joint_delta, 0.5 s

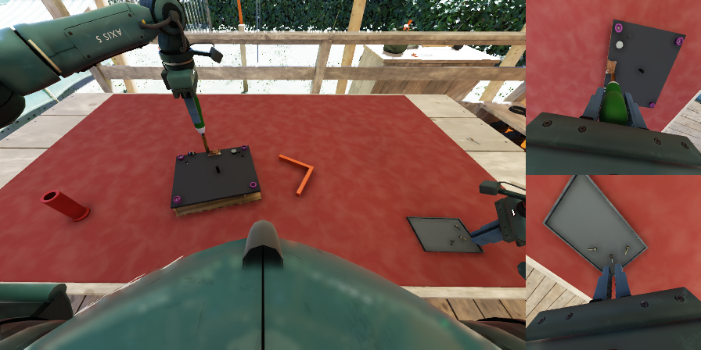R joints 67 106 -89 106 -90 68 -57, 270 -549 34, 0 0 -100, 84 -54 0, 8. L joints 101 32 -91 74 -82 97 -37, 550 185 210, -1 -1 -100, -98 -17 1, 35. Torso joints 312. Base. Head 0 50. Camera 107 0 475, 64 0 -77, 0 -100 0

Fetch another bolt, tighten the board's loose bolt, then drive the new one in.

R500500500500500500500501 L492501498504495492503466 B500500500 E500500
